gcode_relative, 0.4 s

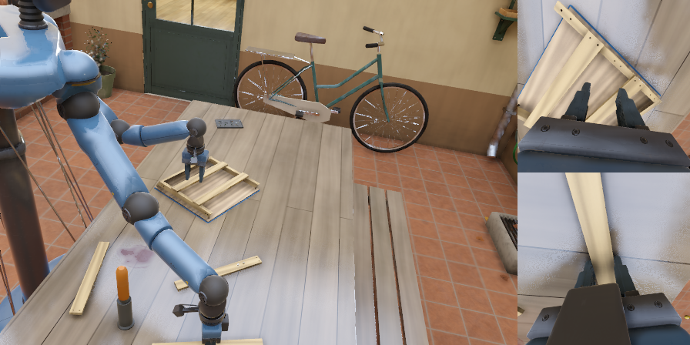R 202 -823 14, 0 0 -100, -47 -88 0, 34. L 488 -199 118, 1 1 -100, -73 68 0, 44. Base. Camera -210 -1428 1065, 54 65 -54, 81 -58 12

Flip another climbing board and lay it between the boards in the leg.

T1 G91 G1 X0.3 Y-0.1 Z6.7 A0.0 B0.0 C0.0 S0.0
T2 G91 G1 X2.0 Y1.1 Z1.6 A-1.9 B0.3 C-0.3 S68.2
